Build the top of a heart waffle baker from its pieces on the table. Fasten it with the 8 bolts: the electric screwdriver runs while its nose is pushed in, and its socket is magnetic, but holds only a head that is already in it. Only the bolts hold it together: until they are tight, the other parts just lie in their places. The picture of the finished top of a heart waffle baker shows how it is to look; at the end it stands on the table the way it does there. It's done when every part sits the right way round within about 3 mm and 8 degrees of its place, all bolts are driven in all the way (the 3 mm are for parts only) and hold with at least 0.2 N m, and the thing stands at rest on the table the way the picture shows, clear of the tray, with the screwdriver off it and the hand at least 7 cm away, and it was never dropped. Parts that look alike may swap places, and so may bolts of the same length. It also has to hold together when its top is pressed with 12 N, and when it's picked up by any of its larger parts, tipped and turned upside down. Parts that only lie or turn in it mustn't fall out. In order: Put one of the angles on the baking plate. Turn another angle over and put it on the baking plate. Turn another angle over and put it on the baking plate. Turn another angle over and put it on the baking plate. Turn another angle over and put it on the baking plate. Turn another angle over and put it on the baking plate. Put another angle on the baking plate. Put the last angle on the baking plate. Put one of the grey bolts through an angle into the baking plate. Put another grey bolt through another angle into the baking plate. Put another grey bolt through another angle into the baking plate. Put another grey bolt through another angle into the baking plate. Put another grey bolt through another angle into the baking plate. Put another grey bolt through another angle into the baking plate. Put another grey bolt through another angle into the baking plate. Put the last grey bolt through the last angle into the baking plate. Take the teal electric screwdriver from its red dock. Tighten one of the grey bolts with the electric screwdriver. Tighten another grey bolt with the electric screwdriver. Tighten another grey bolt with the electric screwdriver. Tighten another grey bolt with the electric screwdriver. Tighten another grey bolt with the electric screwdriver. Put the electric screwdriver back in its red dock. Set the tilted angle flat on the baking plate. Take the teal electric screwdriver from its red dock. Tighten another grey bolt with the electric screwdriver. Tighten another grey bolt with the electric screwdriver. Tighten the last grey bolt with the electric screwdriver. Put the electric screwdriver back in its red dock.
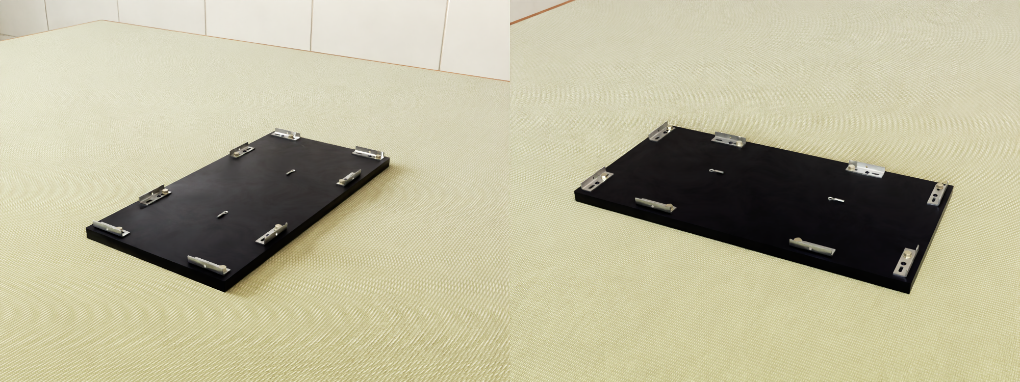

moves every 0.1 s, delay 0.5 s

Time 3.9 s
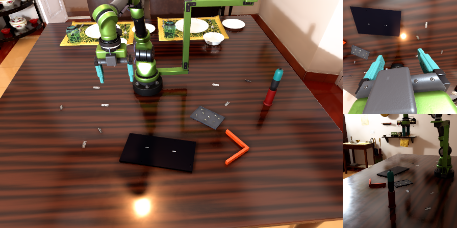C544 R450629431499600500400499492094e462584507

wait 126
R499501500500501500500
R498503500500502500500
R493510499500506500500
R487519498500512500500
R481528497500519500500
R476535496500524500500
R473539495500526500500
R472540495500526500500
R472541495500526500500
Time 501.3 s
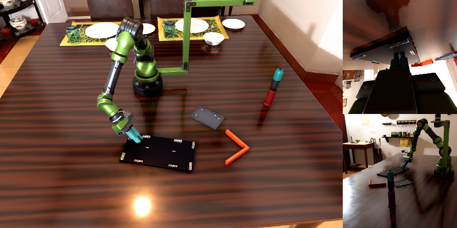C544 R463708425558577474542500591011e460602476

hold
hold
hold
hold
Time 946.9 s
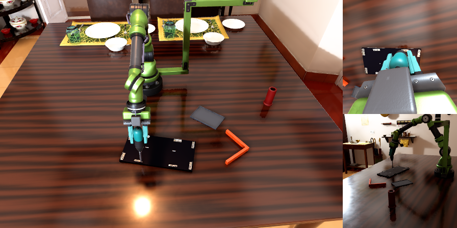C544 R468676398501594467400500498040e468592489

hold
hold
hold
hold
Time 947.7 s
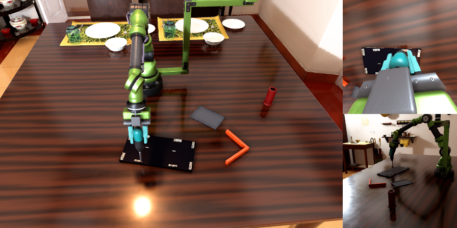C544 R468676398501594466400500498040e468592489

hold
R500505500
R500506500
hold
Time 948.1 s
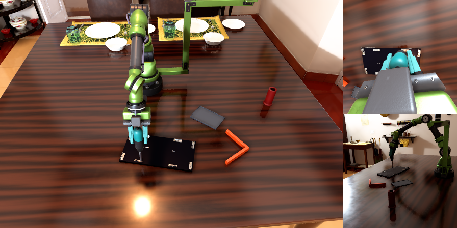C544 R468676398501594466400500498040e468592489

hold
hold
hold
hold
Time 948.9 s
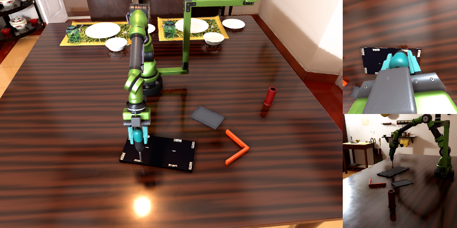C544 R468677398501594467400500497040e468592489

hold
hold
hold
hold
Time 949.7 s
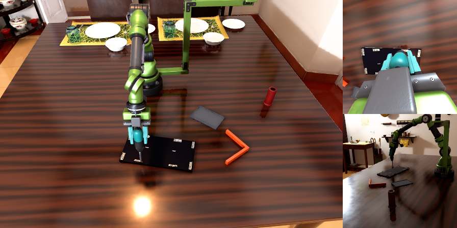C544 R468677398501594467400500498040e468592489

hold
hold
R503502501499500502500
R506499501499500505500
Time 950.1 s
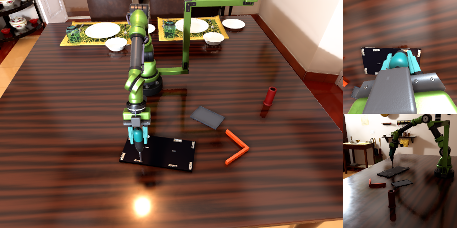C544 R468677398501594467400500498040e468592489

R510499500500500508500
R512501500500500511500
R515503501500500513500
R517503500500500514500
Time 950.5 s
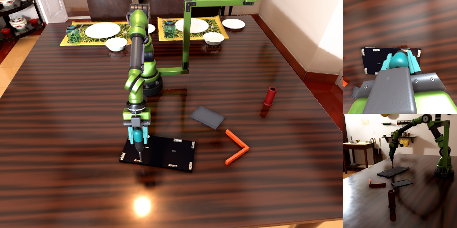C544 R468677398500594467400499498040e468592489

R517504500500500514500
R515504501500500513500
R511503500499500509500
R507501500500500506500
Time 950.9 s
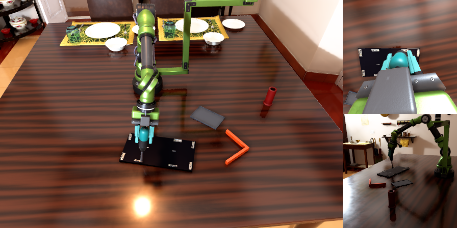C544 R473676398486593466401485498040e474593489

hold
hold
R501497500
R503495500
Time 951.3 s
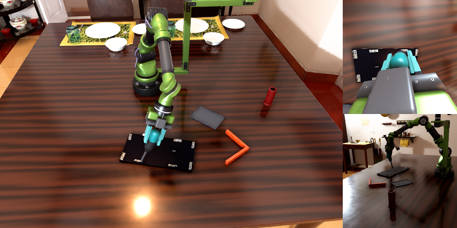C544 R480678398467588465407464498040e485596488

R502492500
R499490499500500498500
R496486499500499495500
R495483499500499491500
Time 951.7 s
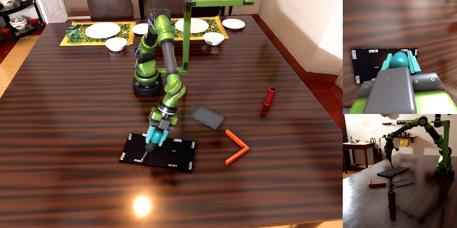C544 R481678398464587466408461498040e488597487

R500486498501498489500
R506491496501496488500
R514494494501494487500
R520495492501493487500
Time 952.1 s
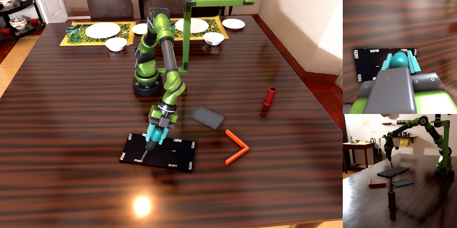C544 R481675398466588466407463498040e487596488

R523497492501492489500
R524498492501492490500
R524498494500493492500
R521498495500495496500
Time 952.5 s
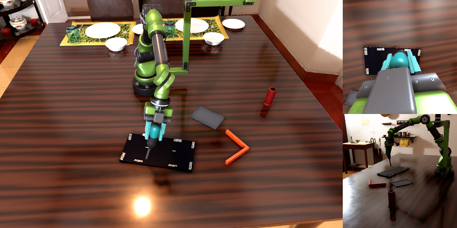C544 R482670397484593466402480493040e480593489

R514498497500497499500
R507499499
R503499500500499500500
hold
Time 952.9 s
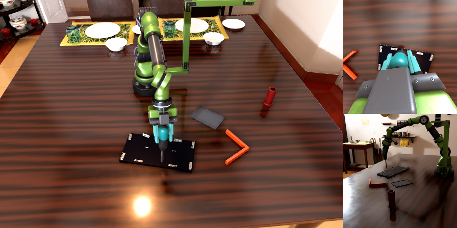C544 R493669393504594467402497481040e476595486

hold
hold
hold
hold
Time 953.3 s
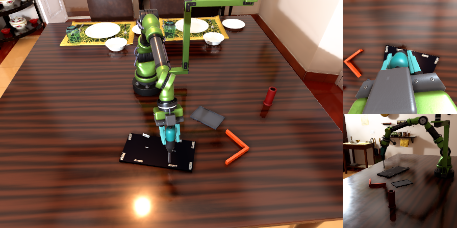C544 R498669392507594467403499477040e477596484

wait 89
R500496500
R500492500
R502486501501499500500
R506483503502497500500
R514488509507492502500
R522495515511487504500
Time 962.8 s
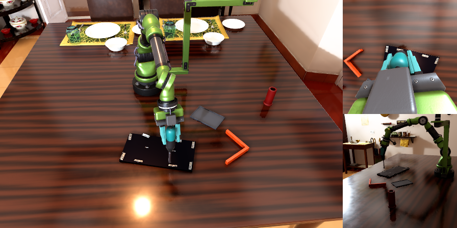C544 R498669392507594468403499477040e477596484

R528499521514483506500
R533499524515480507500
R536499524511478506500
R537500524506478504500
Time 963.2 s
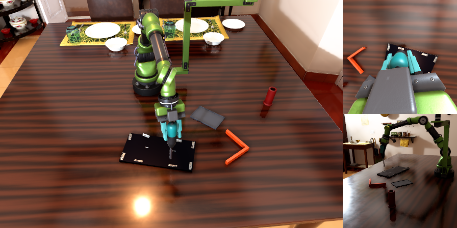C544 R499664393508595469403500475040e477596485

R539499522499478499500
R539499520494478493500
R538499519491478488500
R536499518490480486500
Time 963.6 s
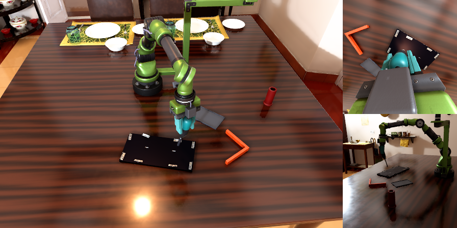C544 R513663402503600493415499448040e483601480

R530501514492484488500
R522506510495489490500
R513514505497494494500
R504521502499497498500
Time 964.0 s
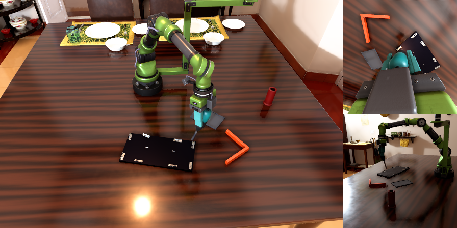C544 R531663412510599491438499422040e486600483

R500524501500499499500
R499522500
R500515500
R500507500
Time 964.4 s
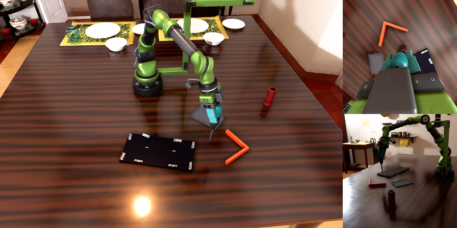C544 R543665418529594485456499410040e483595489

R500502500
hold
hold
hold
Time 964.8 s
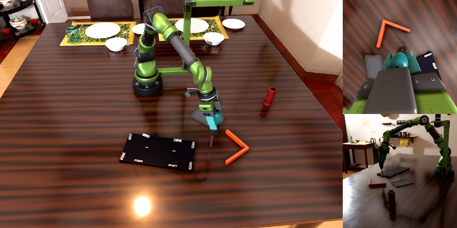C544 R543675418531594485458499409040e483596487

hold
R500500500
R501502501
R501502501
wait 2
R500500500
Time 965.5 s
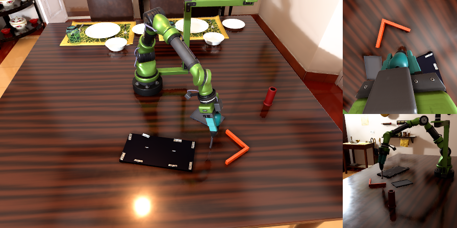C544 R543677418531594485458500409040e483596486

hold
hold
R500500500
hold
hold
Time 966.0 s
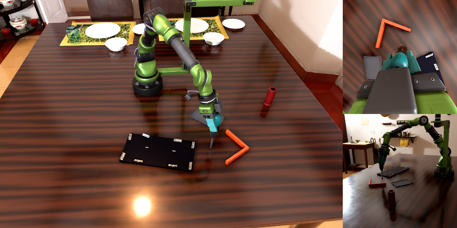C544 R544678418531594485458499409040e483597486

R500500500
hold
hold
hold
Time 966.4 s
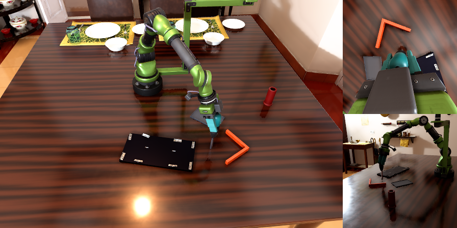C544 R544678418531594485458500409040e483597486

R500500500
hold
hold
R500500500
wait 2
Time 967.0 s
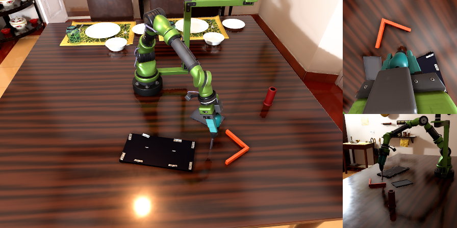C544 R544679418531594485458500409040e483597485

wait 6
Re495501497
hold
R500500500500500500509
hold
hold
hold
R500500500500500499500
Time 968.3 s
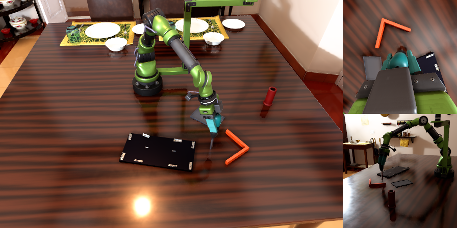C544 R544679418531594485458499409040e482597485

R500500500499500498500
R501500499498500496500
R503500498497500493500
R504499498496500490500
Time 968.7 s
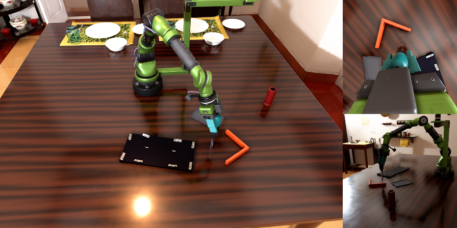C544 R544679418531594485458499409040e482597485

R505500498495500488500
R505499498494500488500
R503498499495500489500
R503498499496500491500
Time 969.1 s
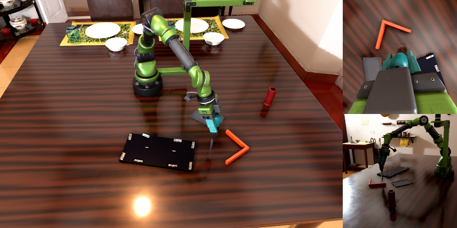C544 R544679418535592483458499409040e481597485

R502499499497500495500
R501499499499500498500
R500500499
hold
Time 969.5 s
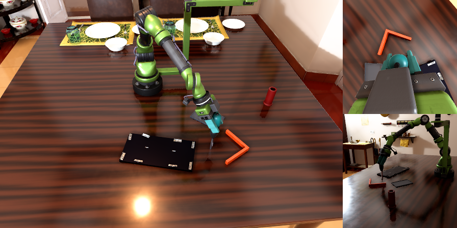C544 R546678417550583476458499409040e475595485

hold
hold
R500500500500500500490
hold
